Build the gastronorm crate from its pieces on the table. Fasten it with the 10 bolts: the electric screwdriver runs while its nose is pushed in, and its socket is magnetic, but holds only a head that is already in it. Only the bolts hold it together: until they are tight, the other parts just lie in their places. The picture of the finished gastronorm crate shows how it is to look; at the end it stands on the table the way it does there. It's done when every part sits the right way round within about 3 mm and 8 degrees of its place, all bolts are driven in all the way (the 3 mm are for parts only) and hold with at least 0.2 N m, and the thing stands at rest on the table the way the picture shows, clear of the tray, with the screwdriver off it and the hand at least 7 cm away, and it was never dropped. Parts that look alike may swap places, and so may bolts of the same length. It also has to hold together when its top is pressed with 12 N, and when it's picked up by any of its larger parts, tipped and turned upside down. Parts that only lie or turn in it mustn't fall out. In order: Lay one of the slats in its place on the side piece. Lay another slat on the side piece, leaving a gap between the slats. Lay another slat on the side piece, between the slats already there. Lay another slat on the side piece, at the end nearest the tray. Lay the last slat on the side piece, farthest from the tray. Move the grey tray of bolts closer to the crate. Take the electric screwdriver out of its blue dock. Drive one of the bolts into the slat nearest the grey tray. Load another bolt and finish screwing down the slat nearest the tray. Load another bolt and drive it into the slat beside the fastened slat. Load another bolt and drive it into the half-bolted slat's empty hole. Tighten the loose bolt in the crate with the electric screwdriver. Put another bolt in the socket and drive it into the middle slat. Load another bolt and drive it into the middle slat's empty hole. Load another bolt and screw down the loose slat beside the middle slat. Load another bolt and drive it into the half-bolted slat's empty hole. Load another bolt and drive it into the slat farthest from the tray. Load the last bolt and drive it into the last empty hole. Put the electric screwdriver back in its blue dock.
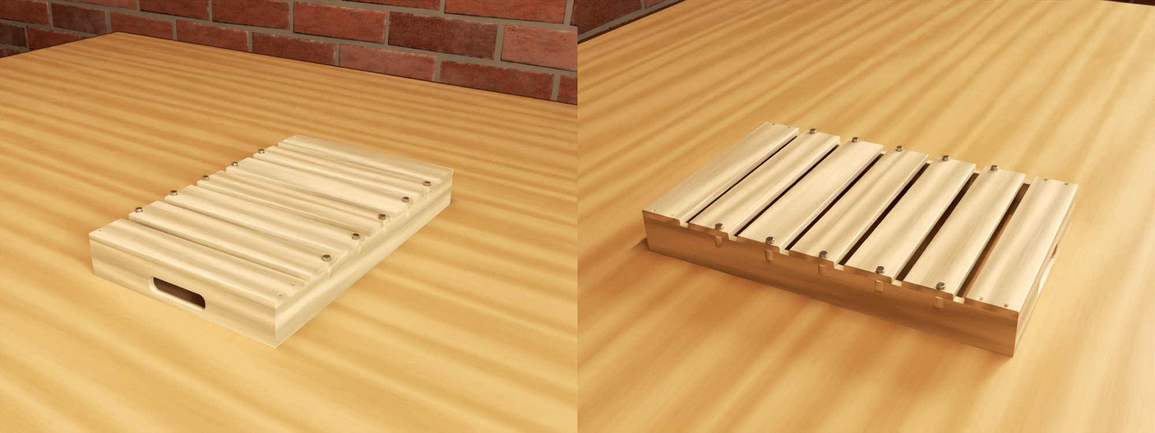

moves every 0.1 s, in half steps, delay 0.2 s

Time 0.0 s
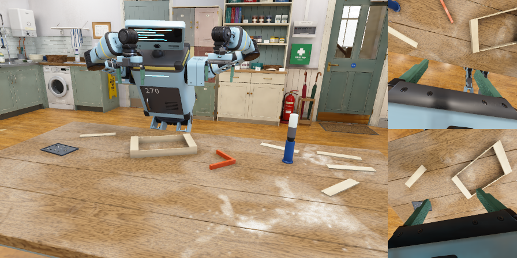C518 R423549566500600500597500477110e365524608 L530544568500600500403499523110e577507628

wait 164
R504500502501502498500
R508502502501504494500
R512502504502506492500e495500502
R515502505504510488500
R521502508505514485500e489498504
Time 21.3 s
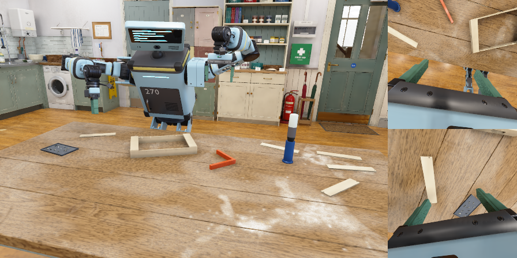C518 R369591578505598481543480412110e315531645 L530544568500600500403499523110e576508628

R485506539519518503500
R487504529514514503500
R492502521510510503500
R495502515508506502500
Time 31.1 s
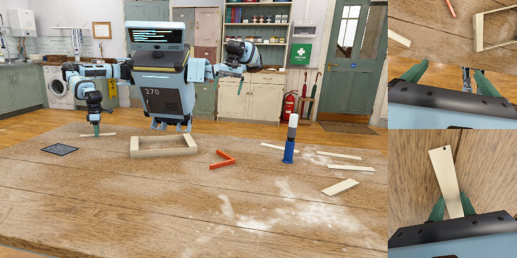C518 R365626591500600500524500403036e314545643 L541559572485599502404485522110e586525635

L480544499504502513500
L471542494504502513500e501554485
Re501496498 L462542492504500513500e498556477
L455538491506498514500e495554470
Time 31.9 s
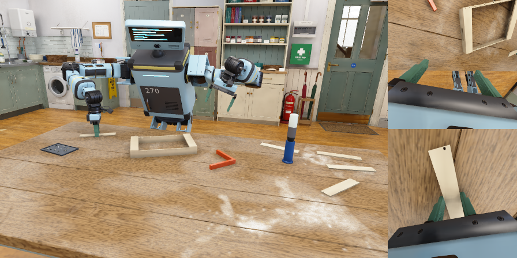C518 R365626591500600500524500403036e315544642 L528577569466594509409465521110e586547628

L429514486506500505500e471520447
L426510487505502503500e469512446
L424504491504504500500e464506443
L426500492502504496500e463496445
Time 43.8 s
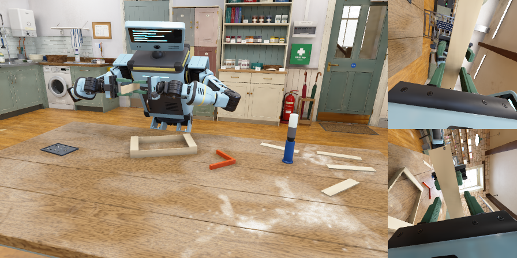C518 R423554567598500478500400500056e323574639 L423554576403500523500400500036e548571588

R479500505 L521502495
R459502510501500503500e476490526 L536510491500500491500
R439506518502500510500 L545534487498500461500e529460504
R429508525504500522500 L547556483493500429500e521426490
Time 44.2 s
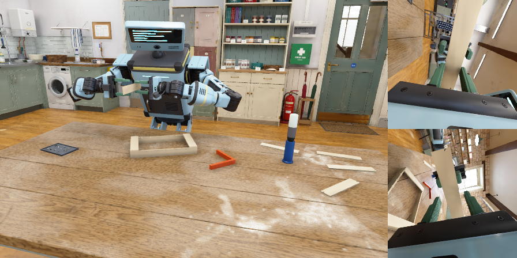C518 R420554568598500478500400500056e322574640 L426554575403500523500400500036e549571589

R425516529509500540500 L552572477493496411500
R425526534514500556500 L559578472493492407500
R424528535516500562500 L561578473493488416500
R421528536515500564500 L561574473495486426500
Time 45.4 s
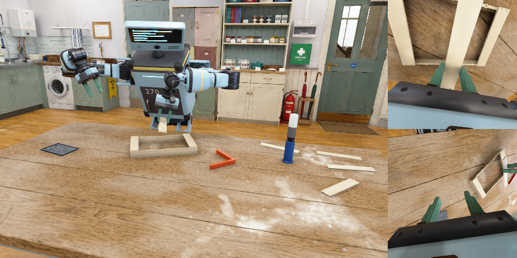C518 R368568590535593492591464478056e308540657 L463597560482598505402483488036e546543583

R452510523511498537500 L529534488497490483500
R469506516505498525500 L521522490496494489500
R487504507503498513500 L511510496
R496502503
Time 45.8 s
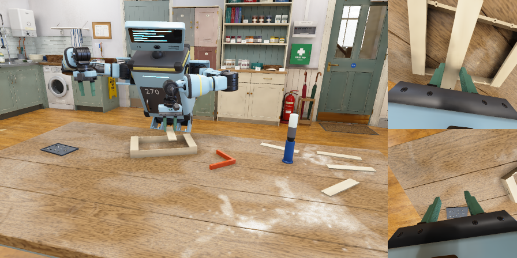C518 R355571596503600500597497476056e308537656 L471606556498600501402499480036e544545582

hold
hold
hold
hold
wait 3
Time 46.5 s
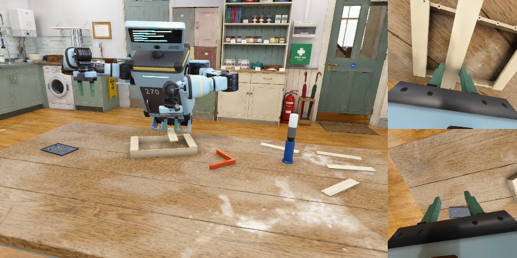C518 R354571597500600500597500477056e308537656 L472607556499600500402499480036e544545582

L500502500
L500516504e498498499
L501528507
L499530506
L499528506
L500522504
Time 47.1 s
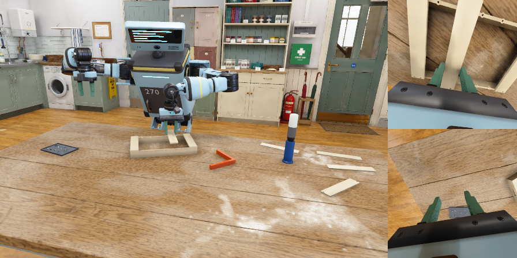C518 R354571597500600500597500477056e308537656 L472611557499600500402499480036e544546582

L501518503
L499514502
L499512502
hold
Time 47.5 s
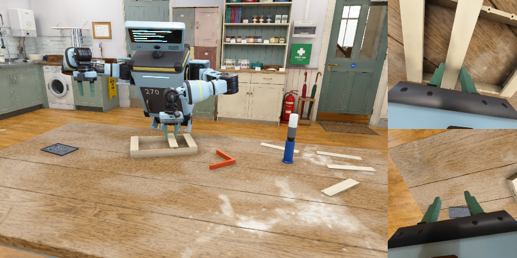C518 R354571597500600500597500477056e308537656 L472615558499600500402499480036e544548582

L500502500
hold
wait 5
L500500500500498500514
L500500500500498500508
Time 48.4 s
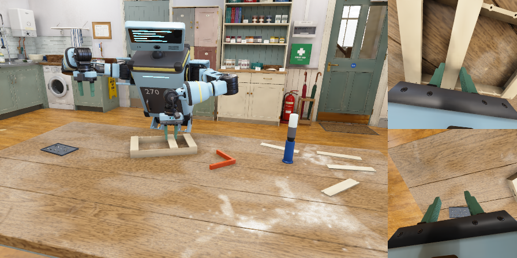C518 R354571597500600500597500477056e308537656 L472617558499600500402499480036e544549582

hold
hold
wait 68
L499496497500500500512
L499484493500494500500
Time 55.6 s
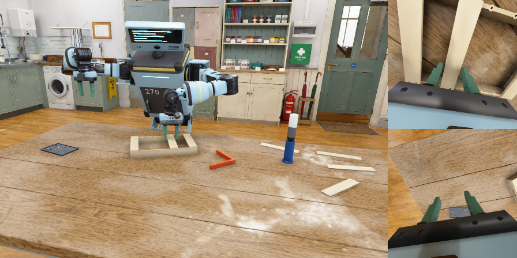C518 R354571597500600500597500477056e308537656 L472617558499600500402499479044e544549582

L497474485500482500500
L494472468500464500500
L493476452501446498500
L491480442500436500500e472488488
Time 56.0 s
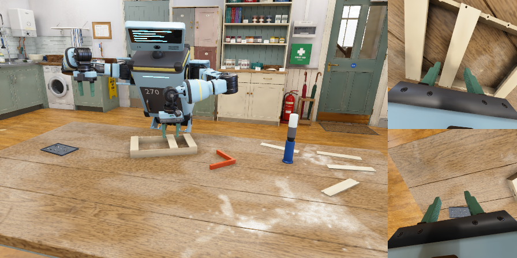C518 R354571597500600500597500477056e308537656 L471613556499600500405499469056e544548582

L491480439500432500500
L491480439500432500500
L491480442500432500500
L492480440498430499500e463488488
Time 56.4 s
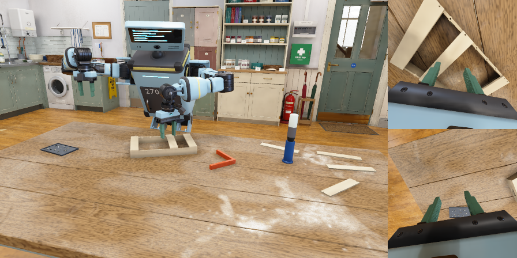C518 R354571597500600500597500477056e309537656 L470608543500600501430500428056e538546579

L491478437498430499500
L491478439500432500500
L491480439500432500500
L491480439498432499500
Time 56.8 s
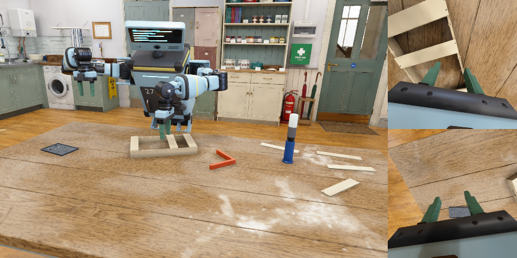C518 R354571597500600500597500477056e309537656 L468603530500600501476501403056e530544577

L491480439498434499500
L492482445498438499500e443488493
L493484452498446499500
L496488464498460499500
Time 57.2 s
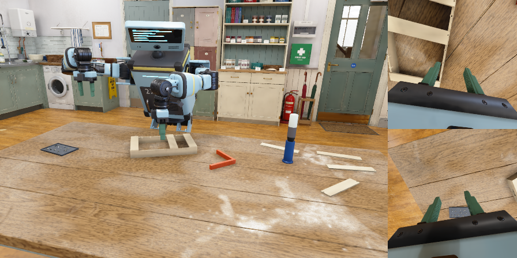C518 R354571597500600500597500477056e309537656 L466599517500600501526501404056e518544574

L496492478497474501500
L498498490499488502500
L500500496500496500500
hold
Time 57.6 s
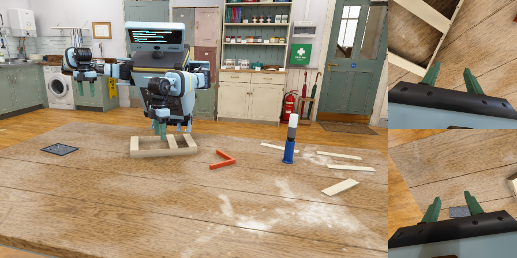C518 R354571597500600500597500477056e309537655 L464597510499600500552500414056e508542574

hold
hold
hold
B500502500
B500504500
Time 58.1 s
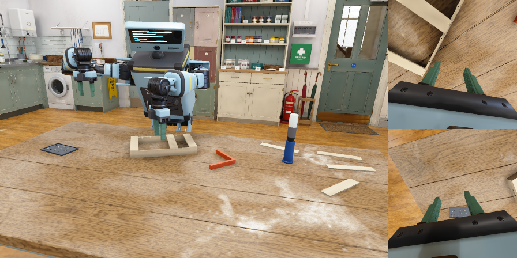C518 R354571597500600500597500477056e309537655 L465597510500600500552500415056e507542574

B500506500
B501508500
B501510500
R501500498 B501512500
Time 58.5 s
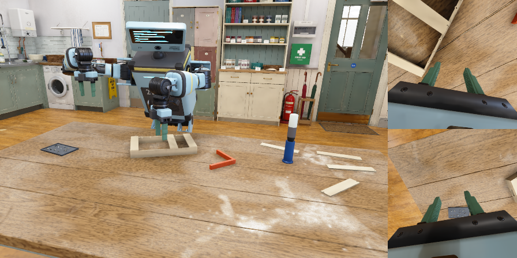C518 R356571597500600500597500477056e310537655 L466597509500600500552500415056e509542574

B501514500
B501516500
L500500500 B500517500
B501519500
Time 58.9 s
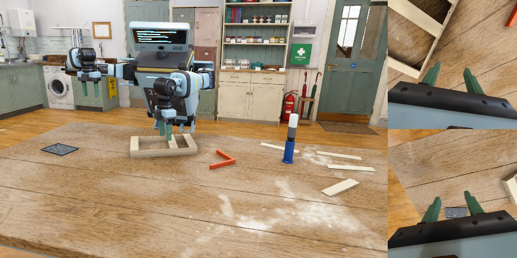C518 R361571595500600500597500477056e315537653 L472597508500600500552500415056e514542572

B501521500
B501523500
B501524500
B502526500
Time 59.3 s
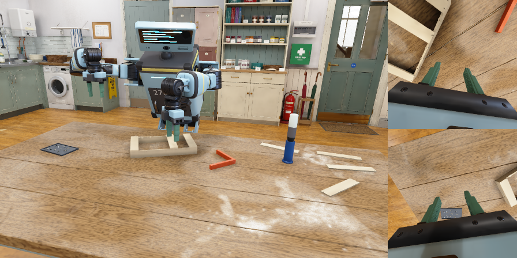C518 R370571592500600500597500477056e323537651 L480597505500600500552500415056e522542570

B502527500
B502529500
B501530500
B501532500
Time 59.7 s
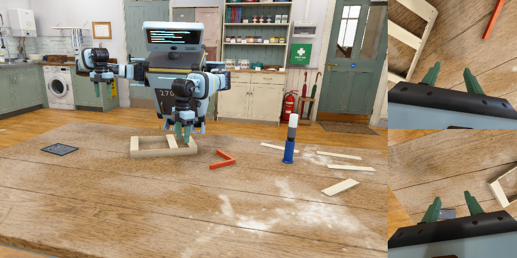C518 R381571589500600500597500477056e334537648 L491597502500600500552500415056e532542566

B502533500
B502534500
B502535500
B502536500
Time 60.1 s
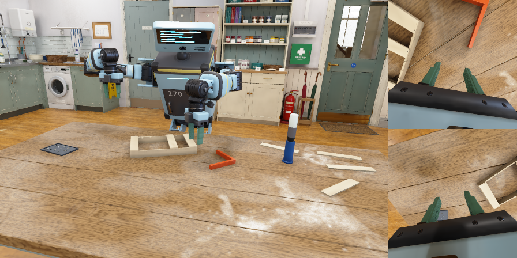C518 R394571585500600500597500477056e347537644 L504597498500600500552500415056e546542563

B502537500
B502538500
B502538500
B502539500
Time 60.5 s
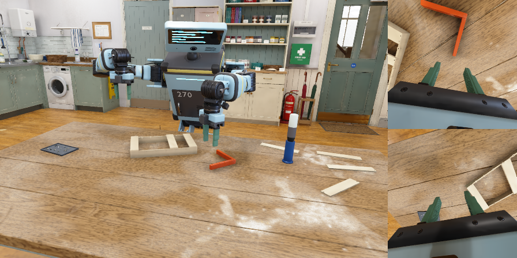C518 R410571581500600500597500477056e362537640 L520597494500600500552500415056e561542558

B502540500
B503540500
B503540500
B502540500
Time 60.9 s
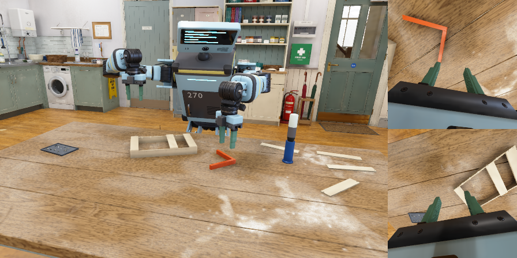C518 R426571576500600500597500477056e378537635 L536597489500600500552500415056e577542553

B502541500
B502541500
B502541500
B502540500
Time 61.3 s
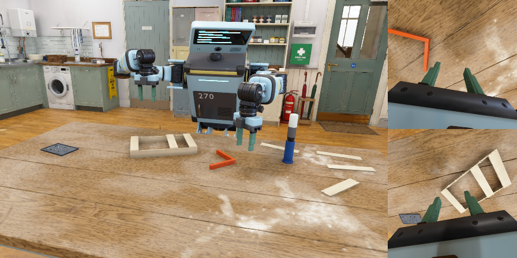C518 R443571571500600500597500477056e395537630 L553597484500600500552500415056e594542548

B503540500
B503540500
B502539500
B502538500
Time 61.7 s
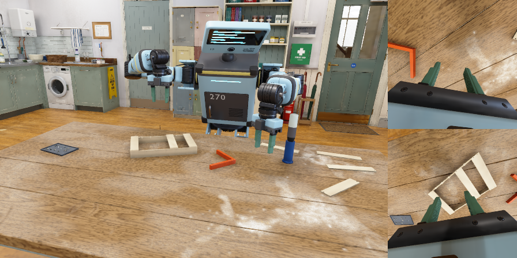C518 R460571566500600500597500477056e412537625 L570597479500600500552500415056e611542543

B502538500
B502537500
B502536500
B502535500
